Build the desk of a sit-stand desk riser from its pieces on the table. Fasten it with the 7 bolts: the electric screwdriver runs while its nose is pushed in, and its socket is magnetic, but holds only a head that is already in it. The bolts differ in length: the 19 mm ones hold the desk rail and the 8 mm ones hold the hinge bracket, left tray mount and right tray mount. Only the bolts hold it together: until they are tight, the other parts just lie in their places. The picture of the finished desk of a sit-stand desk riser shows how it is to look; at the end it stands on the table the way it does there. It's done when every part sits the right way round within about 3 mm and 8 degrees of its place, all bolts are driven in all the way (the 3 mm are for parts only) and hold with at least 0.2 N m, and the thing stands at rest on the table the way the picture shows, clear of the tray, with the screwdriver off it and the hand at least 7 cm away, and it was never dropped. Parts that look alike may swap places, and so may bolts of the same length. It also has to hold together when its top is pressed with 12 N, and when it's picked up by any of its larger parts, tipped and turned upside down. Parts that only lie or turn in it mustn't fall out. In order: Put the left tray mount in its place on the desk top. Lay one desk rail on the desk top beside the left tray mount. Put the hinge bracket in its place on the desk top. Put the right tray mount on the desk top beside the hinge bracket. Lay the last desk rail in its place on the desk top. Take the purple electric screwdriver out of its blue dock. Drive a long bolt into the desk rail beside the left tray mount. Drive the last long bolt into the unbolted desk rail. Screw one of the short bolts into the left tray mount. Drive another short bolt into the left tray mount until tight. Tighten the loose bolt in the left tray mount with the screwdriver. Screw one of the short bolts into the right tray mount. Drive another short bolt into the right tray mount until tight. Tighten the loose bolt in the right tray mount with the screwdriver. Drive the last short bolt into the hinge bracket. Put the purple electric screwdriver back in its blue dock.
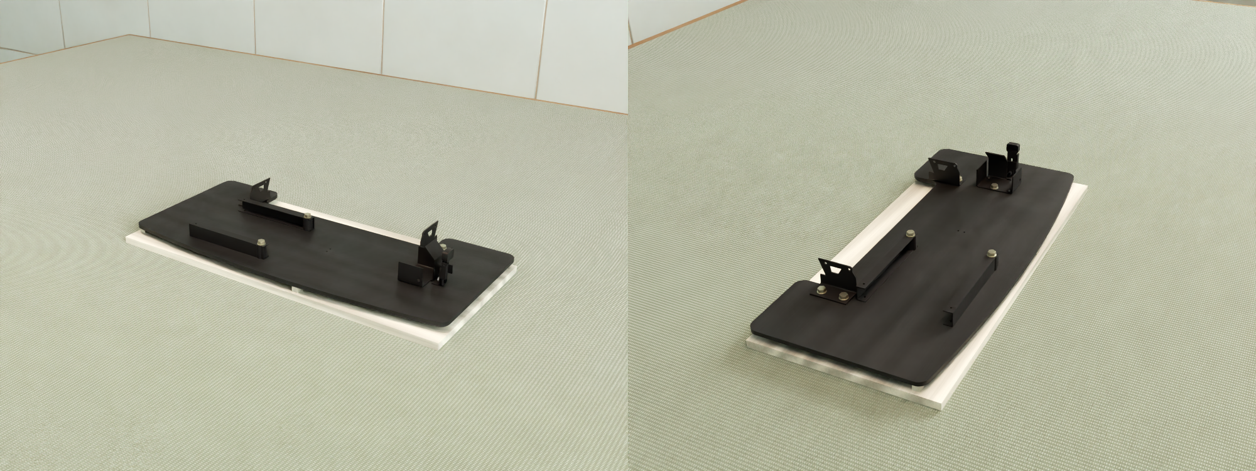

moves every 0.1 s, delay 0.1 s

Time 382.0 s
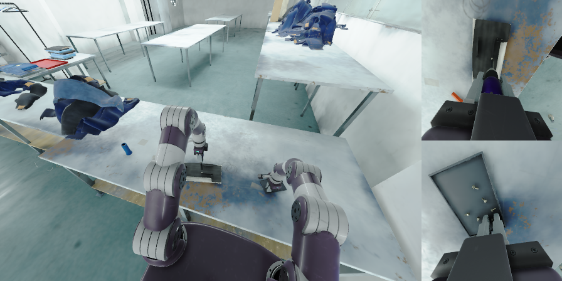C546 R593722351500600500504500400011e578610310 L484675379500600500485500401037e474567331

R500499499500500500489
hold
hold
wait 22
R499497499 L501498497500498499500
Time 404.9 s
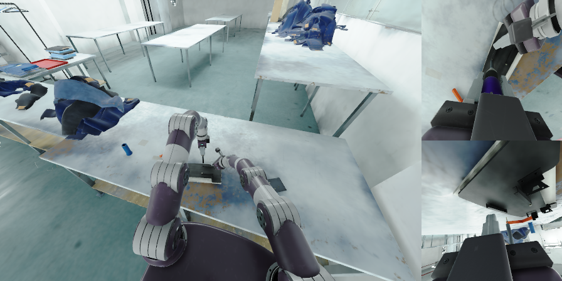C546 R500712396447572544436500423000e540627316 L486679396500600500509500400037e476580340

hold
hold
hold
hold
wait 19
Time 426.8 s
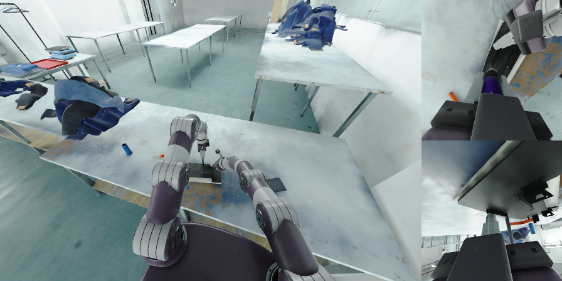C546 R500715396446572544436500423000e541631316 L485685396500600500509500400037e476584341

R502497497 L501480498
R505489495 L501480499
R511484493502496497500 L500485499
R517486489505490492500 L500491498
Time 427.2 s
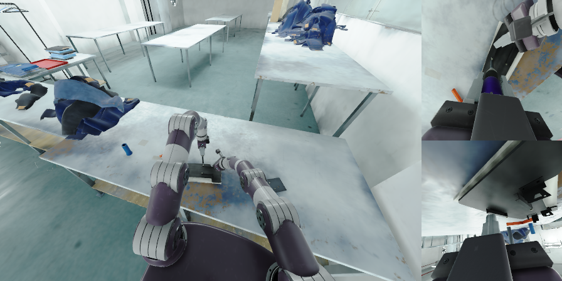C546 R501713395447572544437500423000e542625316 L485678396500600500509500400037e475579339

R524492487509483486500
R530497486511476481500
R533501486512472479514
R534502485512470479506
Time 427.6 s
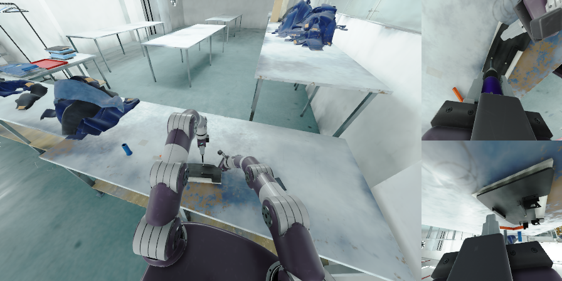C546 R512711390451577540463523410000e546618315 L485677396500600500509500400037e475579339

R534502485512469479495
R535502485511468479500
R535502485510467480500
R536502485509467481500
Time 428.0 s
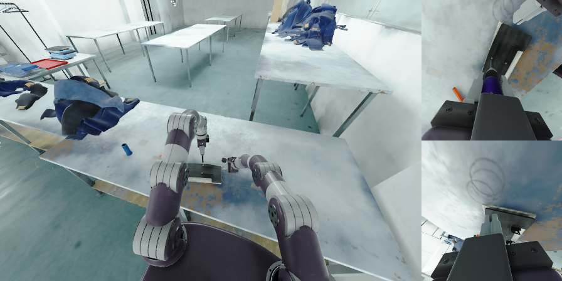C546 R526712385459585534514543411004e552615314 L485677396500600500509500400037e475579339

R536502485508467482504
R535502485508466482500
R535502485507466483503
R535502485506465483500
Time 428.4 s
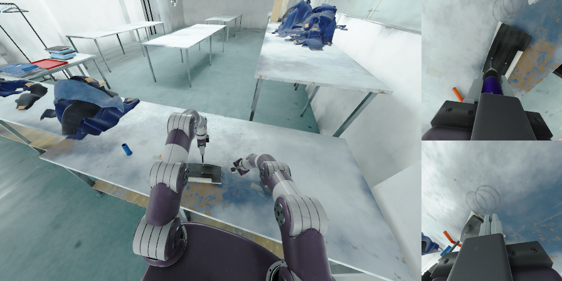C546 R541713379467590527564543436007e558612313 L485677396500600500509500400037e475579339

R535502486505465484500
R536502486505464485500
R535501486504464485503
R535501486503464486500
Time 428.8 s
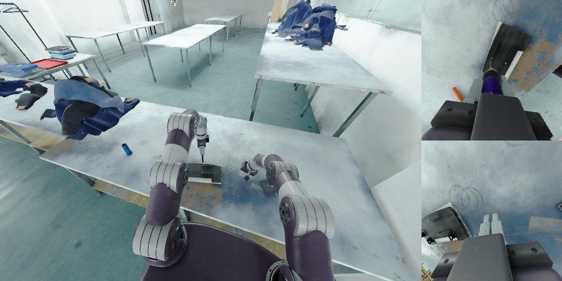C546 R555714374475595520594528481009e563611312 L485677396500600500509500400037e475579339

R535501485502463487500
R535501485501462487500
R535501485500462488500
R534501485500463489500
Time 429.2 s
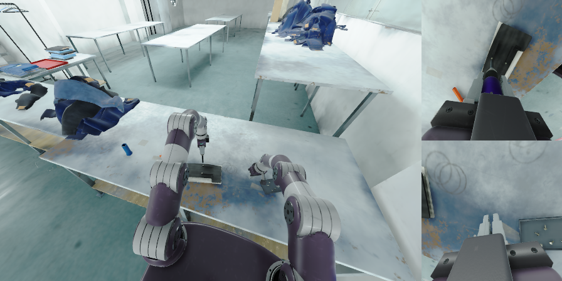C546 R569715368485598512594510534009e568611311 L485677396500600500509500400037e475579339

R535501485499462489503
R535501485498462490500
R533502486497465491500
R529503488496469493500
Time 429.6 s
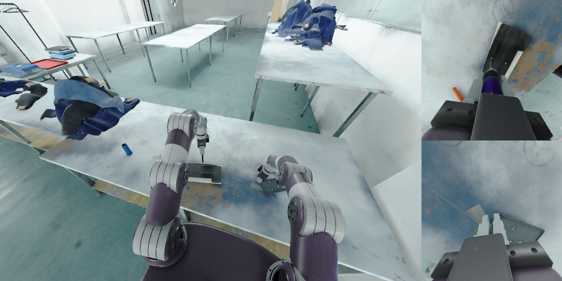C546 R584716363494600504563500578012e573612310 L485677396500600500509500400037e475579339

R521506492497477495500
R512512495498487497500 L500498499
R505512497500494498500
hold
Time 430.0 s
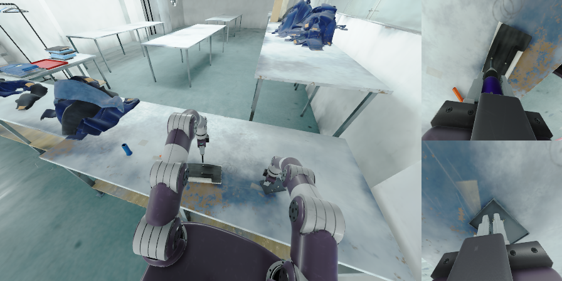C546 R591720360499600499539501592012e575617310 L485677396500600500509500400037e475579339

hold
hold
R500499499
hold
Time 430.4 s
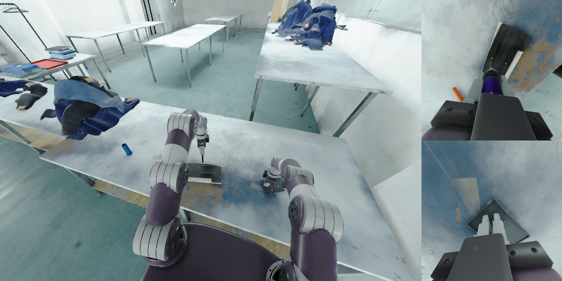C546 R592721360500600500538500593012e575617310 L485677396500600500509500400037e475579339

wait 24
R500500499500501500500
R500503499
R499506499500502500500
R499506499
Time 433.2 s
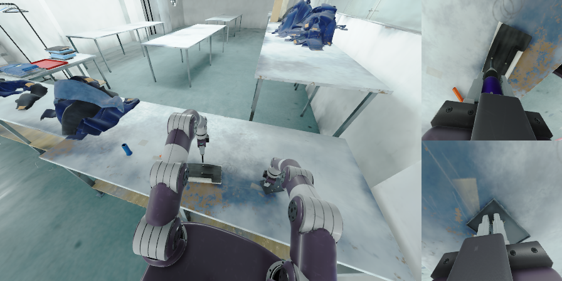C546 R592722360500600500539500592012e575618310 L485677396500600500509500400037e475579339

R500505498
hold
hold
hold
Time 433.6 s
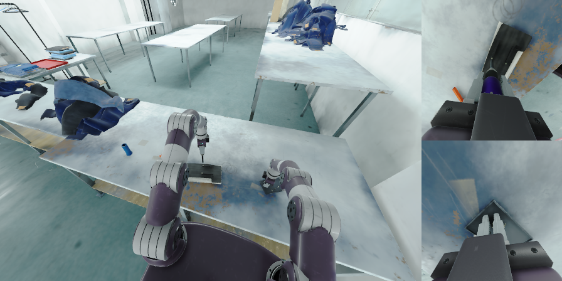C546 R591724360500600500540500592012e575620310 L485677396500600500509500400037e475579339

R500499499500500500488
hold
hold
hold
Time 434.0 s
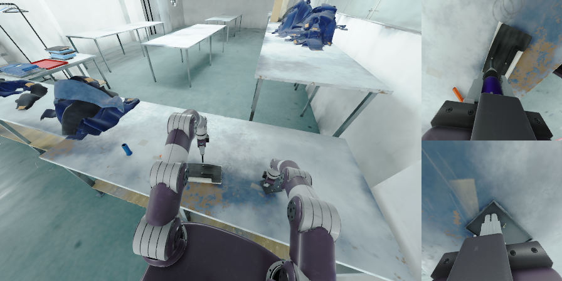C546 R591724360500600500540500592002e575620310 L485677396500600500509500400037e475579339

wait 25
R499496498 L501498496500500499500
R498489498500502501500 L504498491499500496500
R494484498500508502500 L508497483499500492500
R488485496500518504500 L512497474498500488500
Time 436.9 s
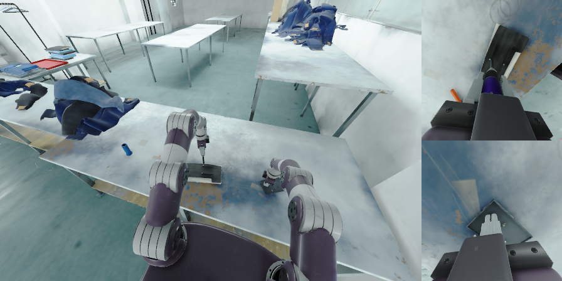C546 R590720360499600500545501590002e575616310 L487677392506600499509499400037e474577338

R482489494499526506500 L515497466497500485500
R478493493498532507500 L517496462496500483500
R477496494497535508500 L518496461496500482500
R476497494497536508500 L519496460496500482500
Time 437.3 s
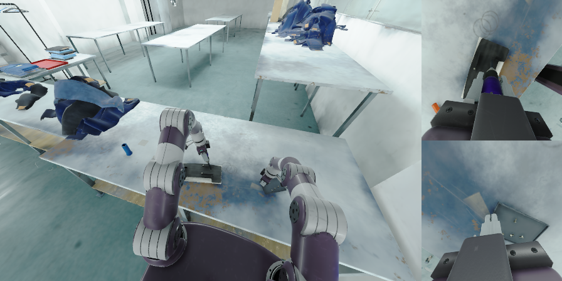C546 R583718358491600500574506567002e574612310 L493676380526596495508493401037e472571335

R476497494496535508500e495498497 L519495460496501482500
R476496494495535508500 L519495459495501481500e493495496
R475496492493535509500 L517495461496500482500
R476495494493535509500 L515495466497500484500
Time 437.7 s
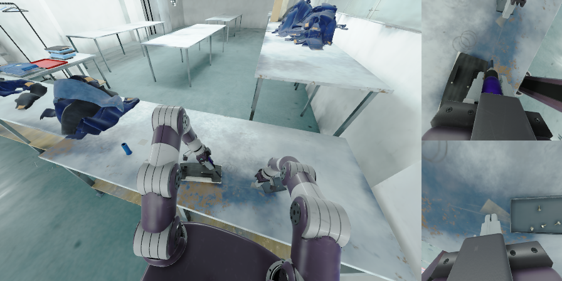C546 R572716356479598501597521514002e571609309 L502675362552585490505485401037e468567331

R476498493492534509500 L514499471497500487500
R477496494491533508500 L512502481498500492500
R476496493490534508500 L509505489499500496500
R476497493489534509500 L505503495
